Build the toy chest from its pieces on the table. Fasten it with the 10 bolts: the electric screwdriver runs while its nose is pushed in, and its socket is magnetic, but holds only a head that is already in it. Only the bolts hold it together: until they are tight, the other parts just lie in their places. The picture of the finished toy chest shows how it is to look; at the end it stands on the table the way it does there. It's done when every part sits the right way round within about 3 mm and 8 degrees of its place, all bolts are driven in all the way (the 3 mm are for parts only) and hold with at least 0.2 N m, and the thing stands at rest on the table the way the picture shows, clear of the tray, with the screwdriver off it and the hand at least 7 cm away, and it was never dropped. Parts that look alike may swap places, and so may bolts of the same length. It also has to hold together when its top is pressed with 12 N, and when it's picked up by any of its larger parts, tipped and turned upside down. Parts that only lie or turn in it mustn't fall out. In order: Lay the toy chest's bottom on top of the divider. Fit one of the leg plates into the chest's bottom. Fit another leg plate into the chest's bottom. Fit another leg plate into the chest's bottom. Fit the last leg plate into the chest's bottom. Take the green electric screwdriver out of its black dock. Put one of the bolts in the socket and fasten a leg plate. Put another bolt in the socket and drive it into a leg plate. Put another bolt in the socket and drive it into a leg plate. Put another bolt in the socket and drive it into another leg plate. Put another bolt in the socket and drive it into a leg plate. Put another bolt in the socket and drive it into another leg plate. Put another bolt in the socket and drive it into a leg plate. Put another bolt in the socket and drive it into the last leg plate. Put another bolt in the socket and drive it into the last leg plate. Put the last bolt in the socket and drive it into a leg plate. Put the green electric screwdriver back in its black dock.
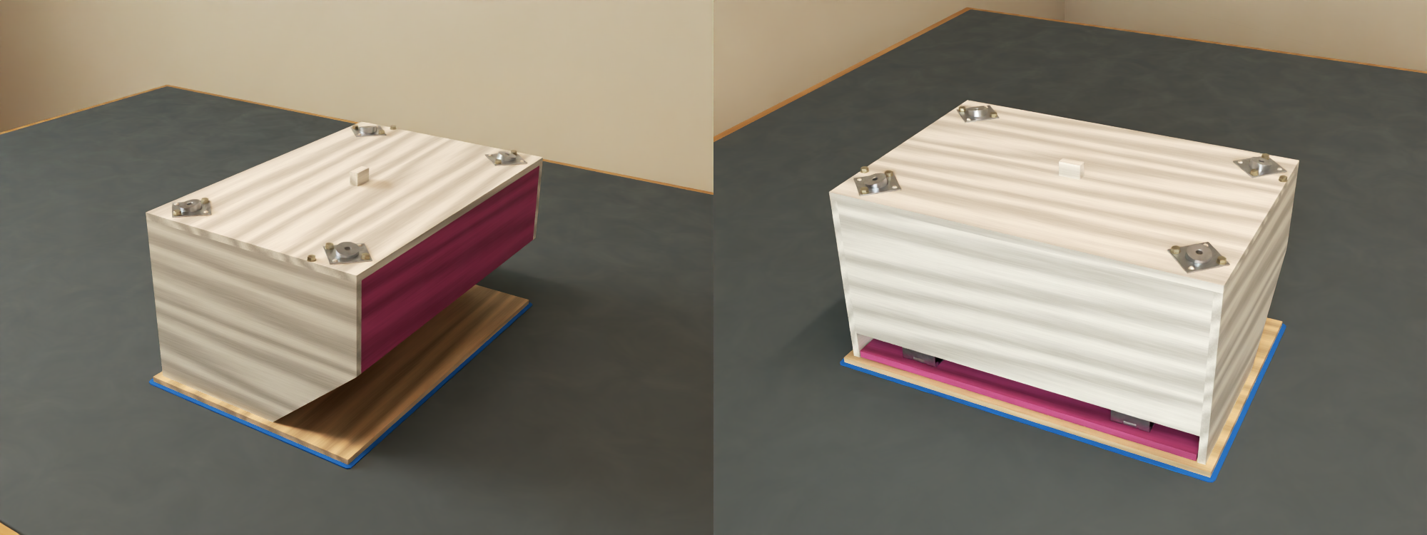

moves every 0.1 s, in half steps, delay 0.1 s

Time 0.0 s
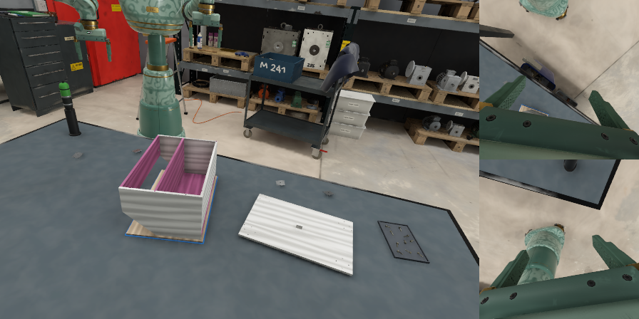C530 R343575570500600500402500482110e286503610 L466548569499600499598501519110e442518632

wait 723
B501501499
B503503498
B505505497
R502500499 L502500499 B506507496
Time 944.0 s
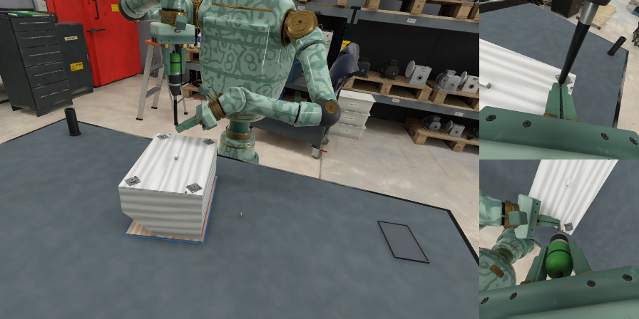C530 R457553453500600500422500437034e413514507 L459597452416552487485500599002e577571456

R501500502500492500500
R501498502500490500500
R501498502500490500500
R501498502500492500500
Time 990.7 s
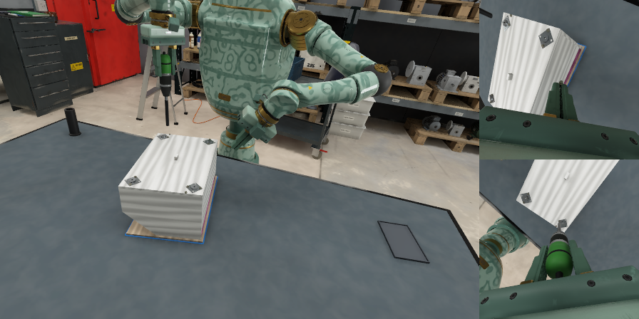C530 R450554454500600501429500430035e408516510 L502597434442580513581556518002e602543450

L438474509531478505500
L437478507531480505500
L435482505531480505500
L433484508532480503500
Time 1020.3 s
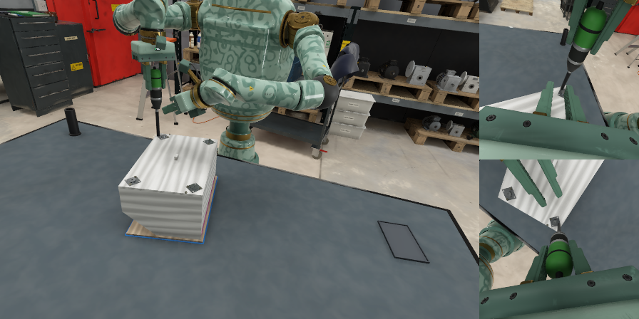C530 R442565455499600500425499434035e404526514 L455575439426551545552500585020e563551438

R500508500
hold
hold
hold
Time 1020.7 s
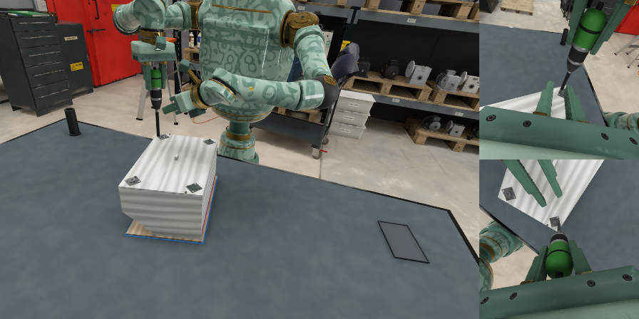C530 R442566455499600500425499434035e404526514 L455575439426551545552500585020e563551438

hold
hold
hold
hold
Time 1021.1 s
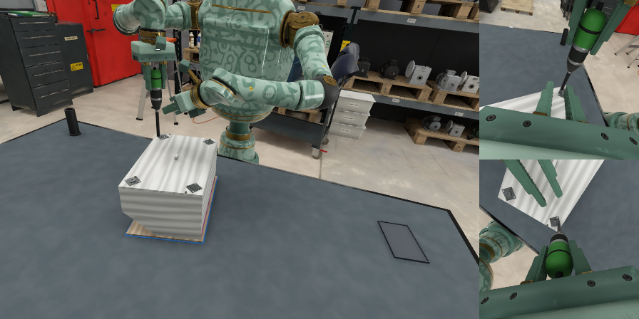C530 R442566455499600500425499434035e404526514 L455575439426551545552500585020e563551438

hold
hold
R500502500
R500496500
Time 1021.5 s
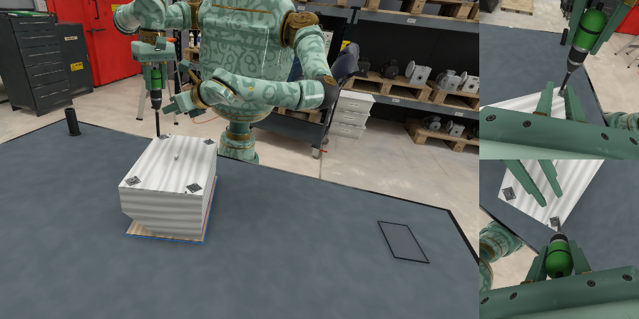C530 R442565455499600500425500434035e404526514 L455575439426551545552500585020e563551438

R500488500
R500480500
R500464500
R501452502
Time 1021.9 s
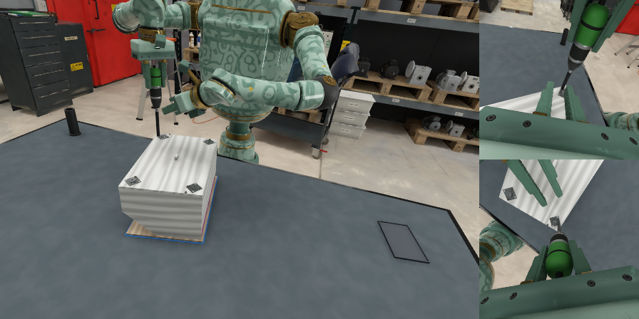C530 R442561454500600500425500434035e404522513 L455575439426551545552500585020e563551438

R501454502
R501464502
R502478501
hold
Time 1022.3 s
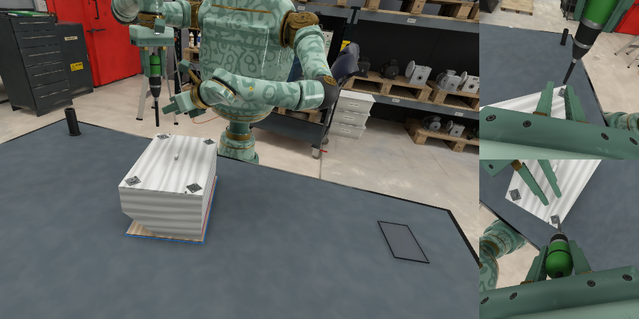C530 R442555455499600500425500434035e404516513 L455575439426551545552500585020e564551438

hold
hold
hold
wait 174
R497496503
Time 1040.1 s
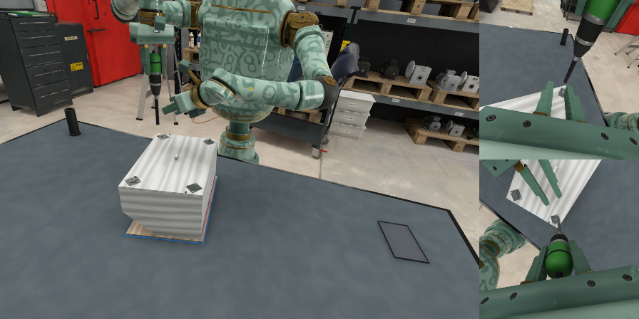C530 R442554455499600500425500434035e404516513 L455575439426551545552500585020e563551438

R488496508
R472496519e481506519
R453494531 L501498502
R435494541
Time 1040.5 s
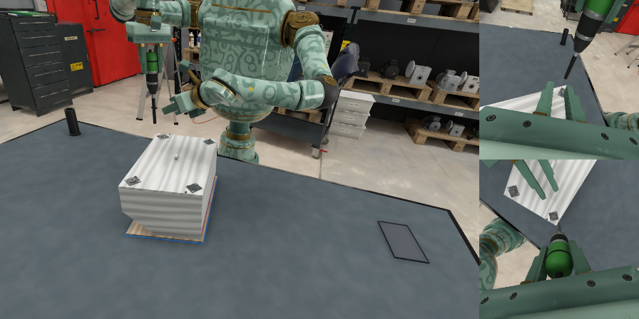C530 R434554459499600500425499434035e400517517 L455575439426551545552500585020e563550438

R421496549
R412496554
R410496555e450510570
R411498557
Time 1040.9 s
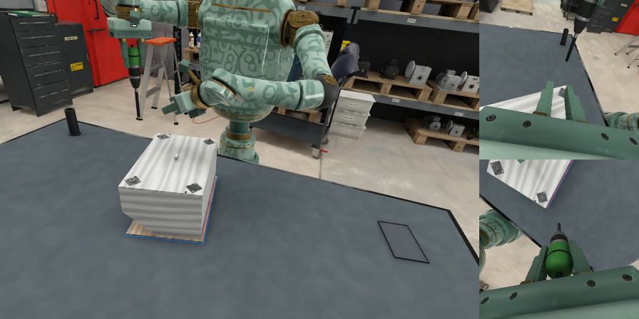C530 R418553469500600500425499434035e389518531 L455575439426551545552500585020e564550438

R411498557
R408500555
R408502555
R410502555e477516568
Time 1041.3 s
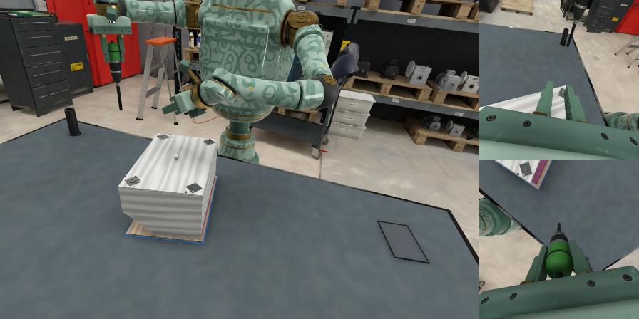C530 R399554480500600500425500434035e381520547 L455575439426551545552500585020e564550438

R411504557
R411504557
R410504555
R410506555
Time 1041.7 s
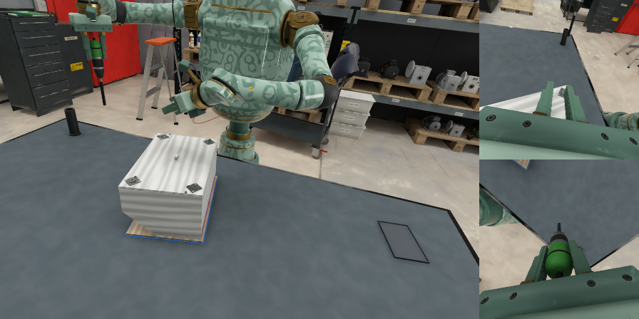C530 R380556492500600500425500434035e378523560 L455575439426551545552500585020e564550438

R412508554
R412510554
R413512556e499518538
R413514556
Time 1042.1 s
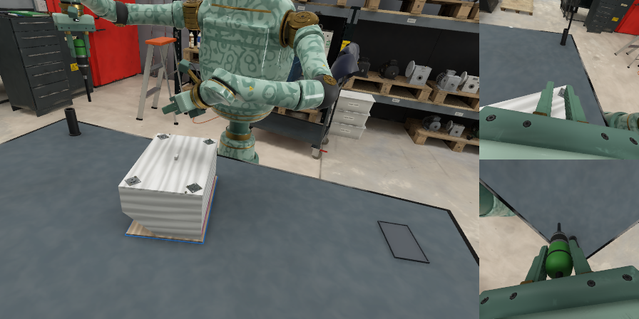C530 R361558504500600500425500434035e377526570 L455575439426551545552500585020e564550438

R413516556
R414518554
R416524553
R422528547
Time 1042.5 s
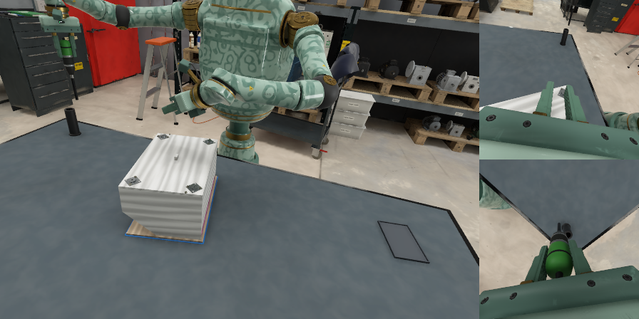C530 R342563515500600500425500434035e377529575 L455575439426551545552500585020e564551438

R436534538
R454534527
R475528514
R489516505
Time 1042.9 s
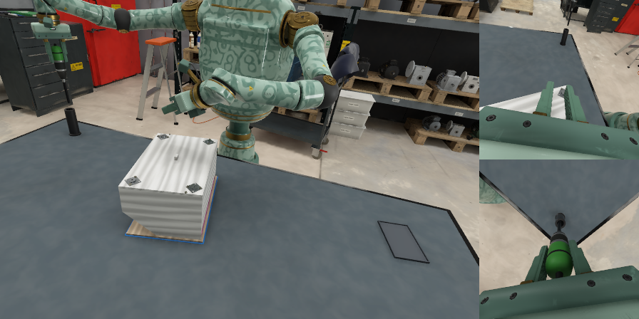C530 R331570521500600500425500434035e378532575 L455575439426551545552500585020e564551438

R498506501
hold
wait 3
R502496501
hold
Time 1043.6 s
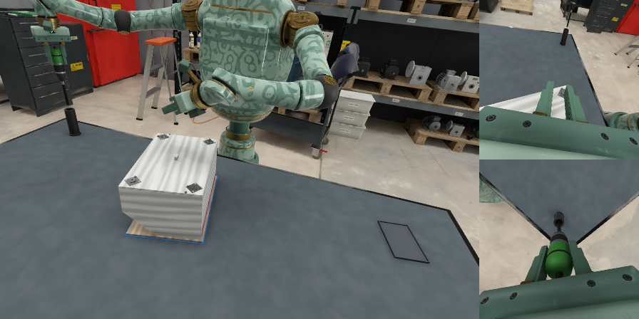C530 R331572521500600500425500434035e378532575 L455575439426551545552500585020e564551438

hold
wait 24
R502500499
R502508499
R500520500
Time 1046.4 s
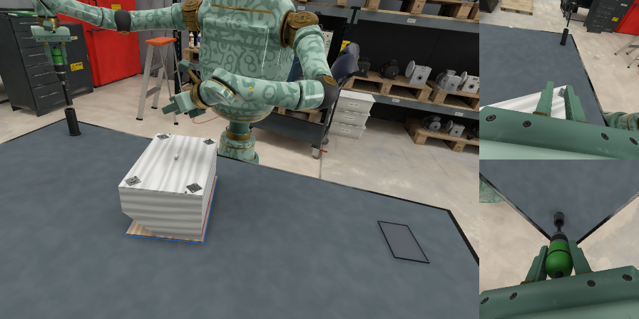C530 R331572521500600500425500434035e378533575 L455575439426551545552500585020e564551438

R501532502
R502542501
R502550501
R502556501
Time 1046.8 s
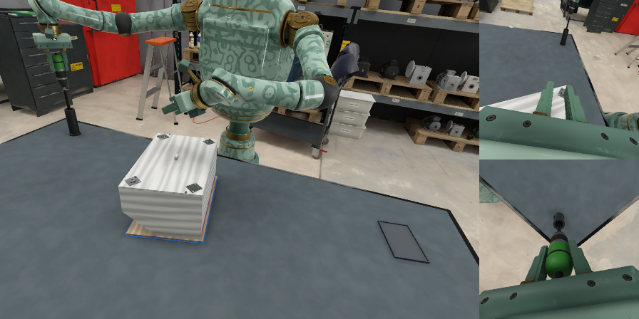C530 R331580521500600500425500434035e379537575 L455575439426551545552500585020e564551438

R501560502
R501560502
R502554501
R502546501
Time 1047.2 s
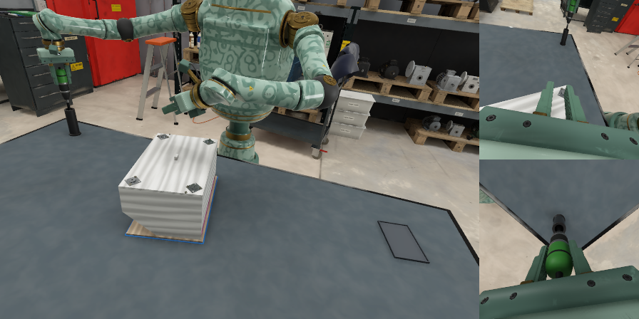C530 R331594522500600500425500434035e380542575 L455575439426551545552500585020e564551438

R502536501
R500526500
R500518500
R500512500
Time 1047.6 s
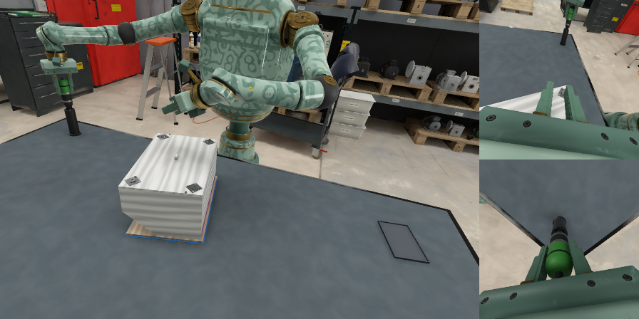C530 R331602522500600500425500434035e381545574 L455575439426551545552500585020e564551438

R502508501
R502506501
hold
hold
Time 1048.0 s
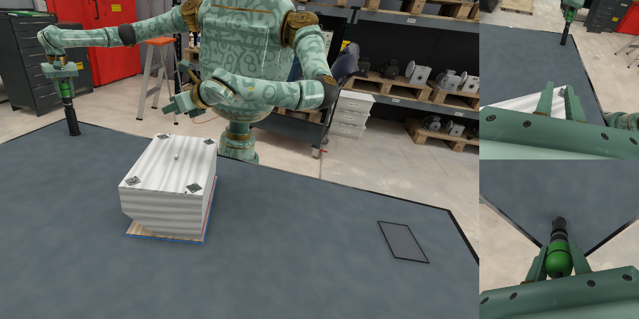C530 R331604522499600500425500434035e381545574 L455575439426551545552500585020e564551438

hold
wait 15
R500500500500500500525
hold
hold
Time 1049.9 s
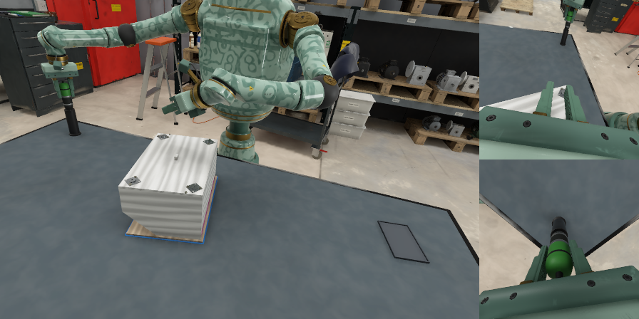C530 R331604521499600500425500434060e381545574 L455575439426551545552500585020e564551438

R501500502
R502494501
R502480501
R500462500
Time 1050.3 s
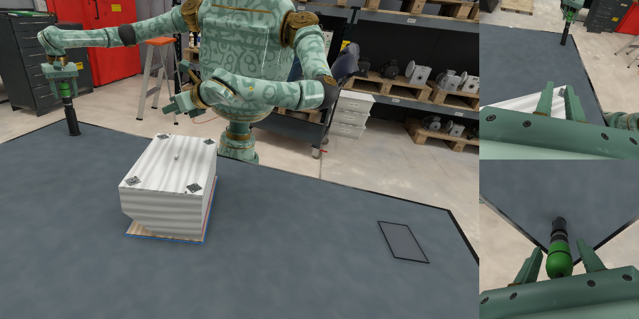C530 R331603522499600500425500434060e381545575 L455575439426551545552500585020e564551438

R500448500
R500434500
R500422500
R500420500
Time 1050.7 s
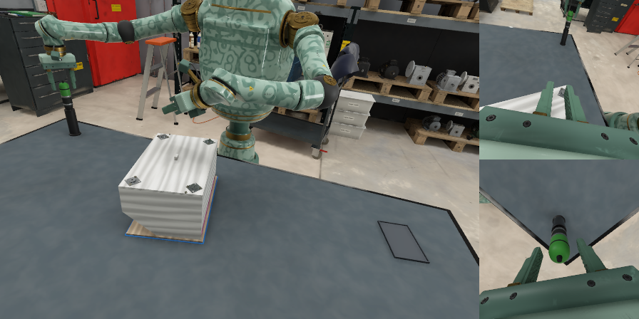C530 R331591521499600500425499434060e380540576 L455575439426551545552500585020e564551438

R500428500
R501440502
R501454502
R500468500
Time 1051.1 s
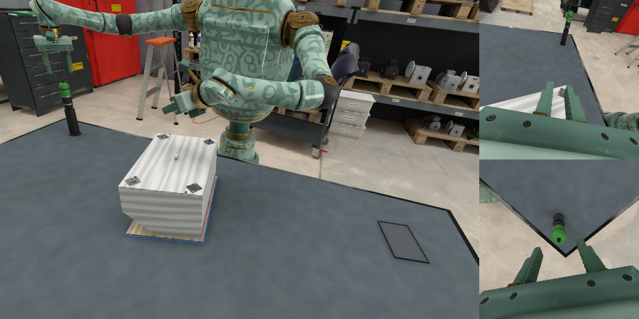C530 R331577521499600500425499434060e378534575 L455575439426551545552500585020e564551438

R500484500
hold
hold
hold
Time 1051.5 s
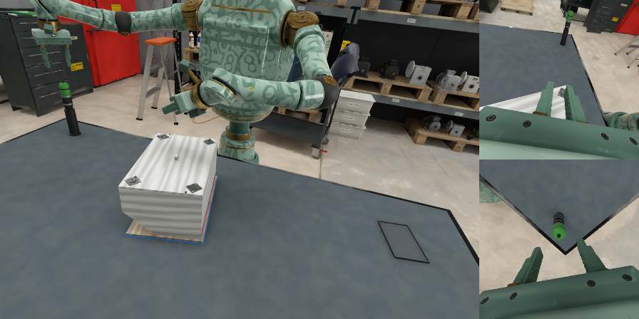C530 R331574521499600500425500434060e378534575 L455575439426551545552500585020e564551438

hold
hold
hold
hold
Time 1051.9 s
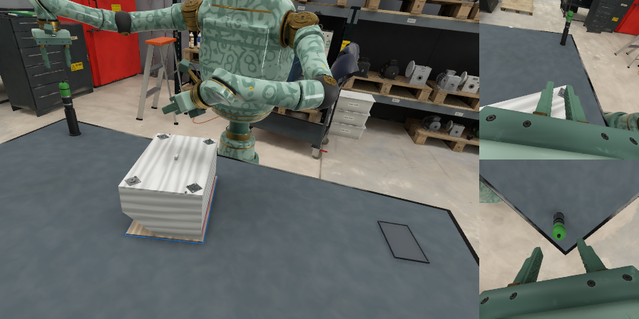C530 R331574521499600500425500434060e378534575 L455575439426551545552500585020e564551438

hold
hold
hold
hold
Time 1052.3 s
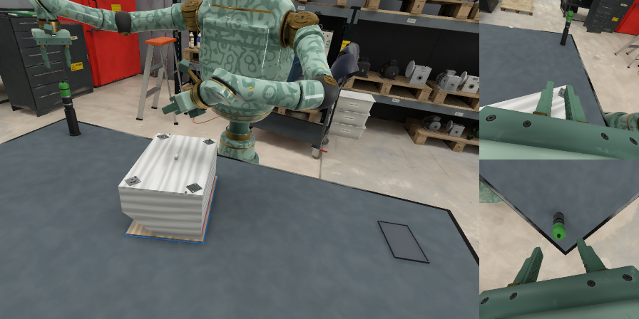C530 R331574521499600500425500434060e378534575 L455575439426551545552500585020e564551438

done
